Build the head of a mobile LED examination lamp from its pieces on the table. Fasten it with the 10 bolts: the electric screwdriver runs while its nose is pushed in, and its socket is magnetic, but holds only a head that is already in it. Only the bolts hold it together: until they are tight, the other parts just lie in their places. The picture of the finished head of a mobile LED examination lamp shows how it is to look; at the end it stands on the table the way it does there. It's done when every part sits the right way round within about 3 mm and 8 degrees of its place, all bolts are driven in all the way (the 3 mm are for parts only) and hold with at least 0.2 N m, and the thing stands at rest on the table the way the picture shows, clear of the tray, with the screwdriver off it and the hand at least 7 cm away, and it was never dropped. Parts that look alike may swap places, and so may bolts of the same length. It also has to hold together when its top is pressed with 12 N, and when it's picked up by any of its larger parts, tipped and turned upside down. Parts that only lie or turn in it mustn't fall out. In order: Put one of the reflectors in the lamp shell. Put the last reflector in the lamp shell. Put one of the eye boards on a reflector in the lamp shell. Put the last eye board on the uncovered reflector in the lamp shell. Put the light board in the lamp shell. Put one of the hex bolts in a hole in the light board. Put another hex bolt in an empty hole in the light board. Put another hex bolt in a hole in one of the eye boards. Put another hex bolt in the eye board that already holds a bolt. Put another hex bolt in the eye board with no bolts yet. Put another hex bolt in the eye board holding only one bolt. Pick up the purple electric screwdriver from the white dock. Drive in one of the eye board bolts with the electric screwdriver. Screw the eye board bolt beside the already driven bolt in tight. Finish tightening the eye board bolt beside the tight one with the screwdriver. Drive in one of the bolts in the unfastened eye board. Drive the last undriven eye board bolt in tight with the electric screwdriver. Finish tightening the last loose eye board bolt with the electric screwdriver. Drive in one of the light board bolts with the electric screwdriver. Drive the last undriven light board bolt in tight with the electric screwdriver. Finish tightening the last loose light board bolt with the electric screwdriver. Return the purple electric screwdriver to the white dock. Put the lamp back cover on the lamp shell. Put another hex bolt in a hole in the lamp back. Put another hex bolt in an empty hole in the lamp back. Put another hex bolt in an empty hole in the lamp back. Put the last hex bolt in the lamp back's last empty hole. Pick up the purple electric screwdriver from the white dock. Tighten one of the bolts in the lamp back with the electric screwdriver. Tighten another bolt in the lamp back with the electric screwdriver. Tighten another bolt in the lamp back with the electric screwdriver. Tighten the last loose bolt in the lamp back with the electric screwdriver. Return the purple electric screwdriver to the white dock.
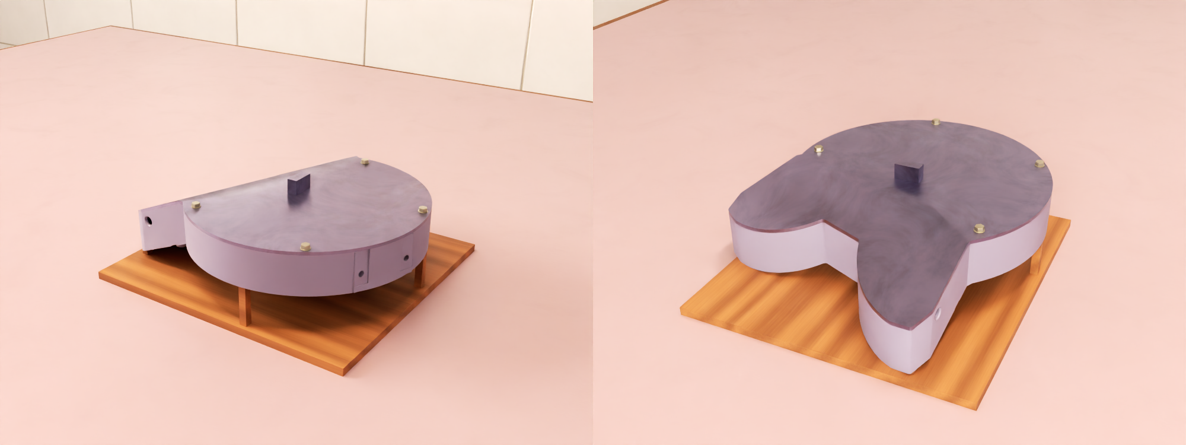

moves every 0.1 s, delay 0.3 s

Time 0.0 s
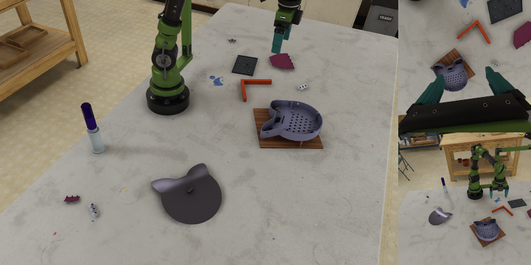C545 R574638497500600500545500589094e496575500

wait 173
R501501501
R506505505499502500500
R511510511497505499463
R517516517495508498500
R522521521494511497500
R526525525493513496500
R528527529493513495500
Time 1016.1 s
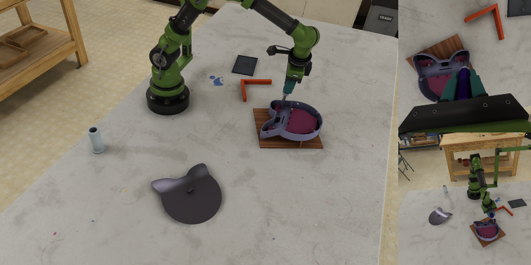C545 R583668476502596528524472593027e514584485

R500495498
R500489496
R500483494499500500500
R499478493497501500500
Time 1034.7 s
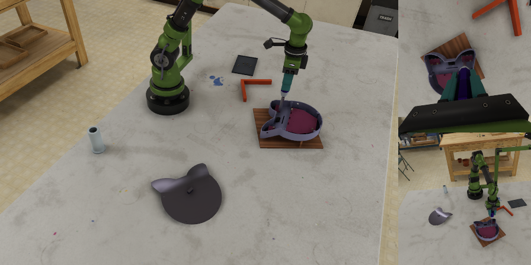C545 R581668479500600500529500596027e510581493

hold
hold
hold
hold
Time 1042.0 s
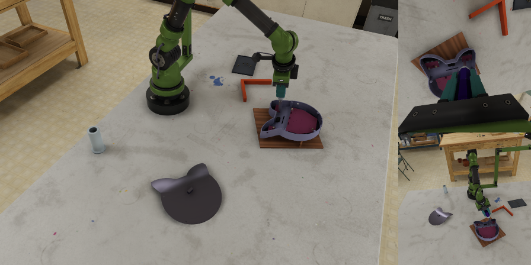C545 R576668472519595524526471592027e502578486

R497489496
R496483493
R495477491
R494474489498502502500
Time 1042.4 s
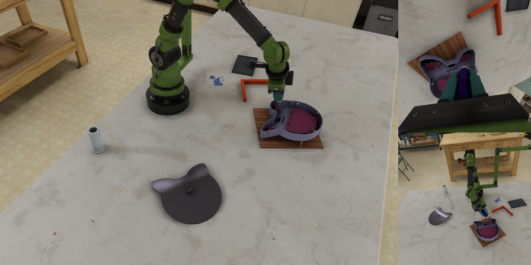C545 R574669469527590535523459588027e500578483

R494472487495504504500
R497477487492506507500
R501485488490507509500
R503490488489508510500
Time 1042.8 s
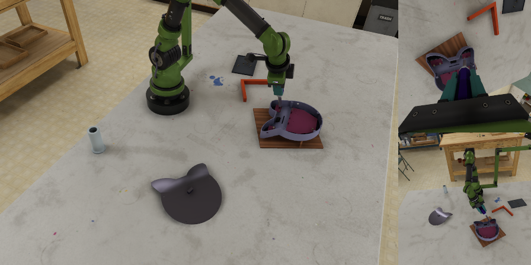C545 R571659465526591533525461589027e496577485

R505491488489508510500
R506493488489508510500
R506496488490508510500
R504505490492506508500
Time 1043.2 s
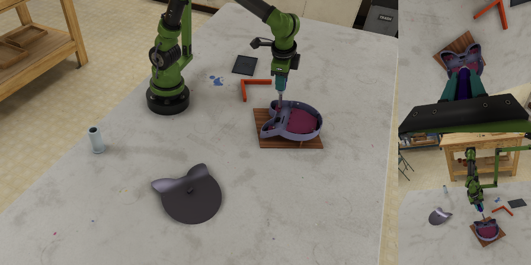C545 R571652460517597517538478590027e497576488

R502517494496504505500
R501521497498502502500
R500518499
R500511500
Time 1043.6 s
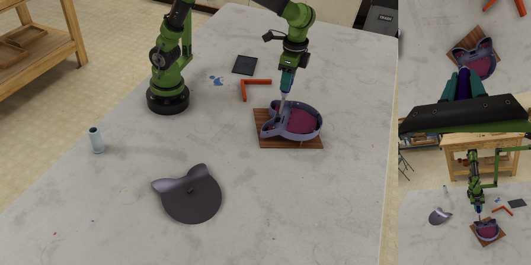C545 R573650455504600503549496587027e503578487

hold
hold
hold
hold
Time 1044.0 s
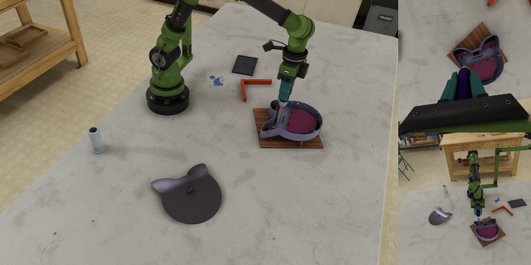C545 R573659454501600499551500586027e506580486

hold
hold
hold
R500500500
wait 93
R499499500500500499500
R493500501500500495500
R487502502500500491500
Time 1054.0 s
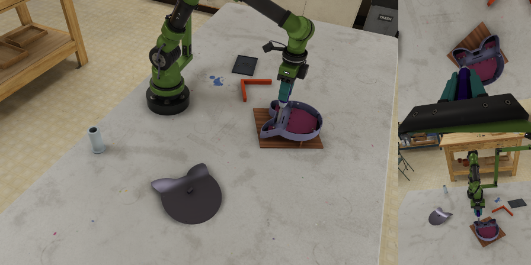C545 R573659454501600500551500586027e506580486

R485503502500500490500
R484503501499500490500
R484502502499500489500
R485503502500500489500
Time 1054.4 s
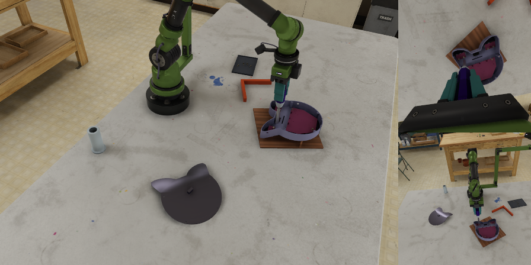C545 R571660454509600499551496586027e500577488

R487507501500500491500
R490509500500500493500
R496509500500500496500
R501508500
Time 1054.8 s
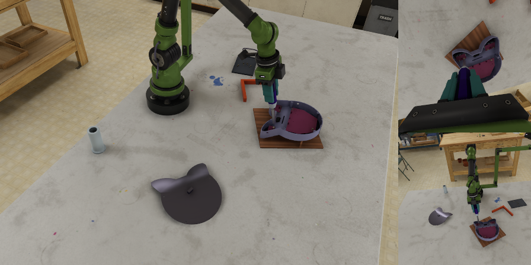C545 R563662455527596498550488586027e489574493

R502505501
hold
hold
hold
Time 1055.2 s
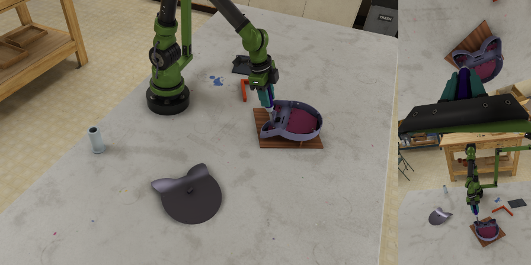C545 R562666455531595498549485586027e487573493

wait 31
R500499499501500500500
hold
hold
hold
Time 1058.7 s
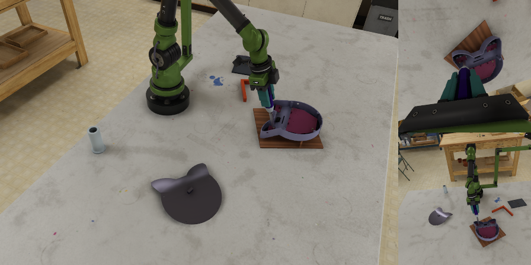C545 R562666455531595498549485586027e487573493

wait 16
R501499501499500500500
R501499502498500500500
hold
hold
hold
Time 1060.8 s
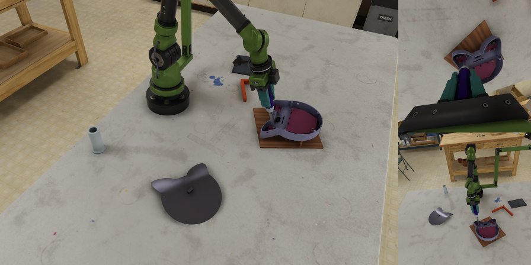C545 R562666455531595499549485586027e487573493

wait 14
R500501500
R500502499501500499500
R500503499
R500503499
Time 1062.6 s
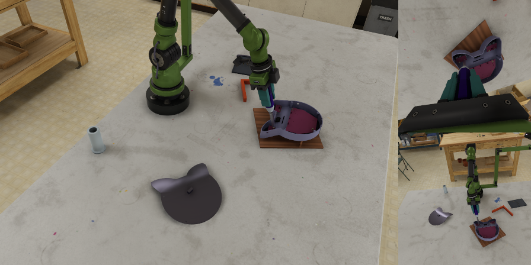C545 R562666455531595497549486586027e487573493

hold
hold
hold
hold
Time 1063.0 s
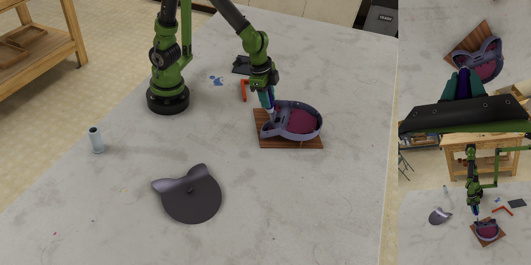C545 R562667455532595498549485586027e488573493

hold
hold
hold
hold
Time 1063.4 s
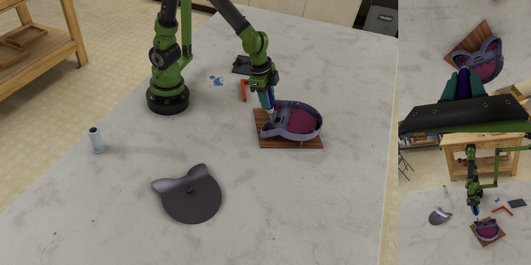C545 R562668455532595499549485586027e488573493

hold
hold
hold
hold
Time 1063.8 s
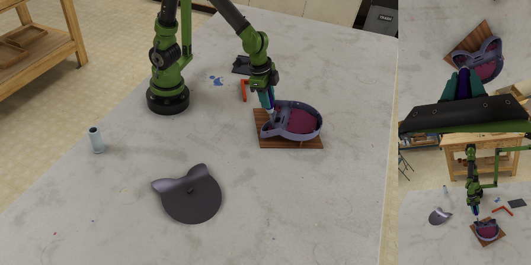C545 R562668455532595499549485586027e488573493

hold
hold
hold
hold
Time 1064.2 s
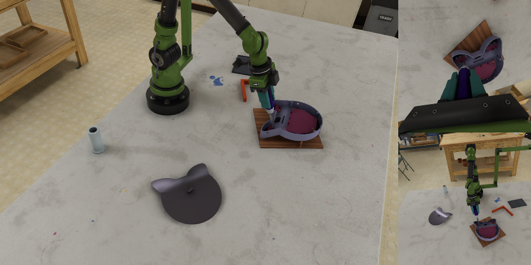C545 R562668455532595499549485586027e488573493

hold
R500500500
R501501500
R501502500
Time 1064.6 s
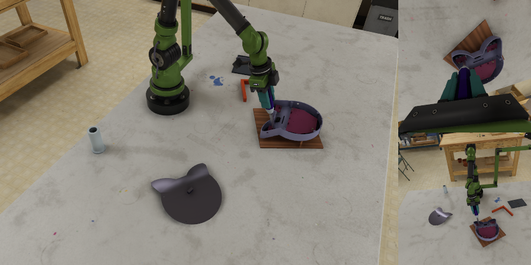C545 R562668455532595499549485586027e488573493

R501502500
R501503500499500500500
hold
hold
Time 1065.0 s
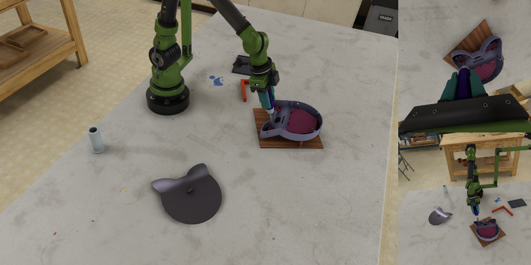C545 R563668455532595499549485586027e488574492

hold
hold
R500501499
R500500499
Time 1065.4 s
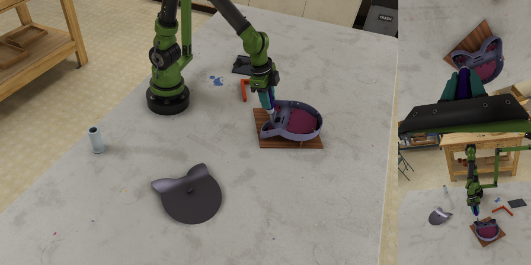C545 R563668455532595499549485586027e488574492

hold
R500501500
hold
hold
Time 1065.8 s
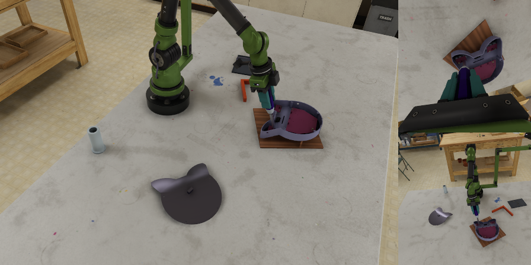C545 R563668455532595499549485586027e488574492

hold
hold
hold
hold
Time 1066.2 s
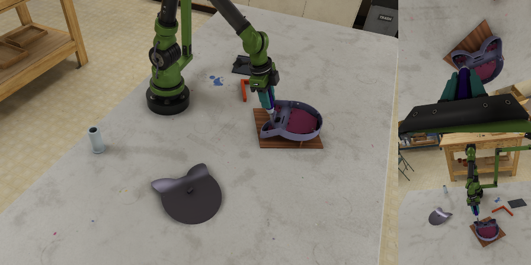C545 R563668455532595498549485586027e488574493

hold
hold
hold
hold
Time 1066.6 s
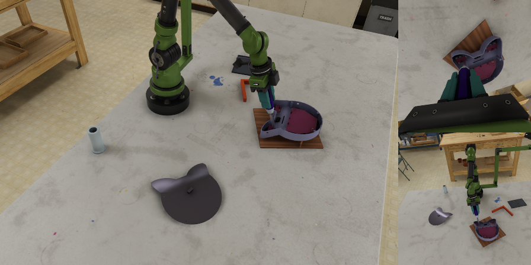C545 R563668455532595498549485586027e488574493

hold
hold
hold
hold
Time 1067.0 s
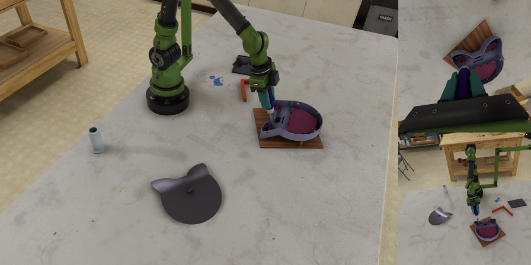C545 R562668455532595498549485586027e488574493

hold
R502500499500500502500
R505499499500500505500
R508498499500500507500
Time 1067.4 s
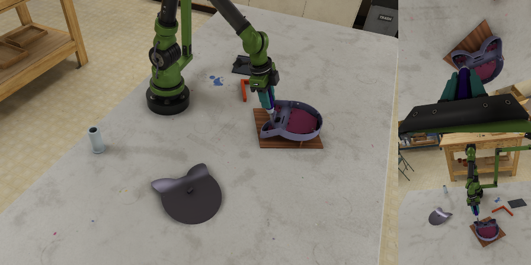C545 R562668455532595498549485586027e488574493

R509498499499501508500
R510498499499501509500
R511498499500500510500
R511499500500500510500
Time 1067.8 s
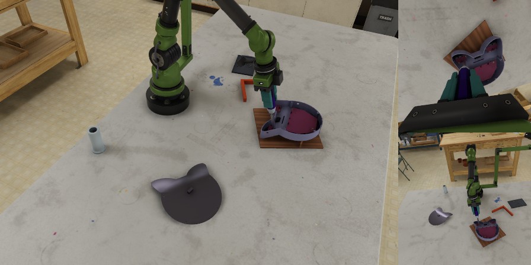C545 R564667455526597499549488586027e491574491

R510499500500500509500
R509500500500500508500
R507500500500500506500
R504500500
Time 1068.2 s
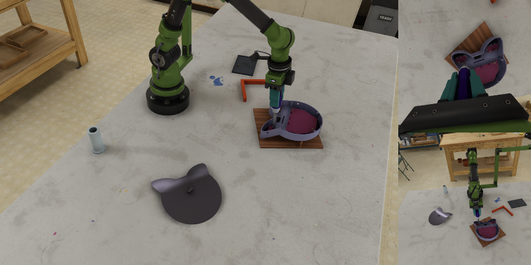C545 R569666455510599499551495586027e500577488

R502500500500500500500
hold
hold
hold
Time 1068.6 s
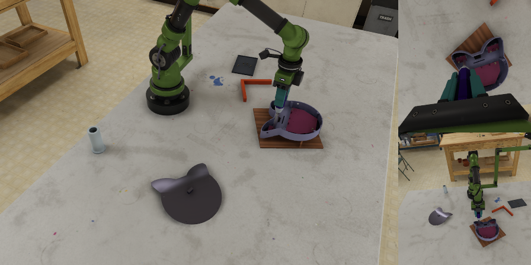C545 R572666455501600499551500586027e506580486

hold
hold
hold
hold
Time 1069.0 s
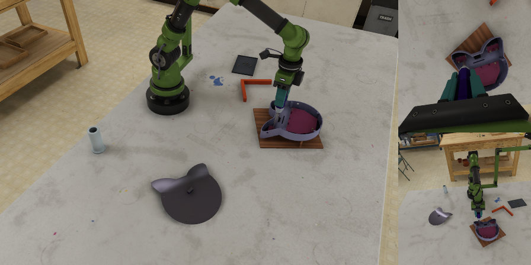C545 R572666455501600500551500586027e506580486

hold
hold
hold
hold
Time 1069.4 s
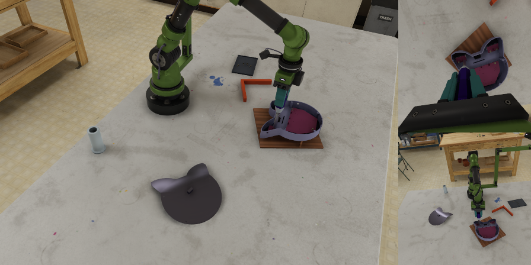C545 R572666455501600500551500586027e506580486

hold
hold
hold
hold
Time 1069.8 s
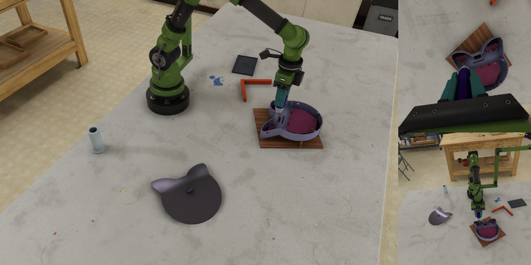C545 R572666455501600500551500586027e506580486

hold
hold
hold
hold
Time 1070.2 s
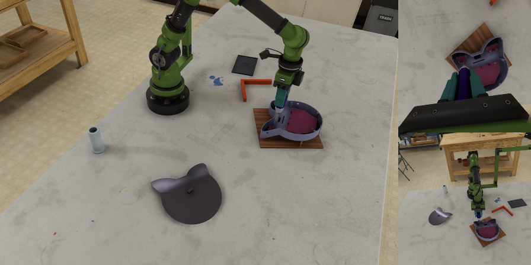C545 R572666455501600500551500586027e506580486

hold
hold
hold
hold
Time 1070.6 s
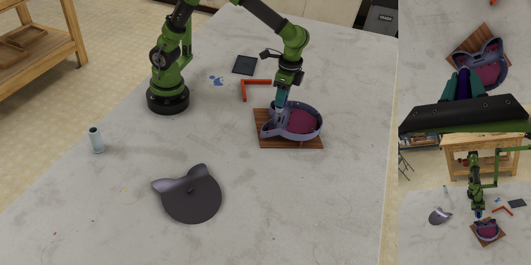C545 R572666455501600500551500586027e506580486

hold
hold
hold
hold
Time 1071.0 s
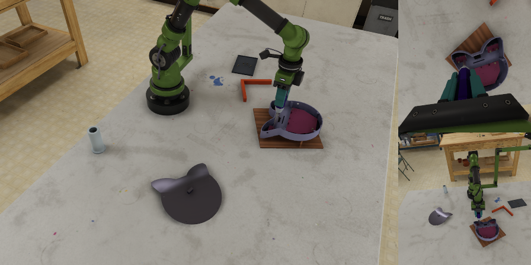C545 R572666455501600500551500586027e506580486

hold
hold
hold
hold
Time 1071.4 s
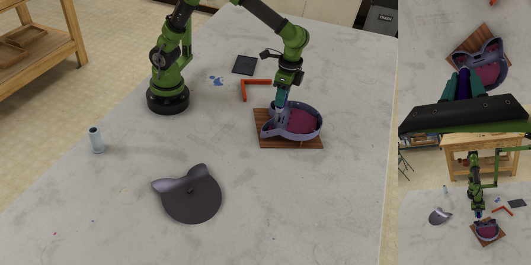C545 R572666455501600500551500586027e506580486

hold
hold
hold
hold
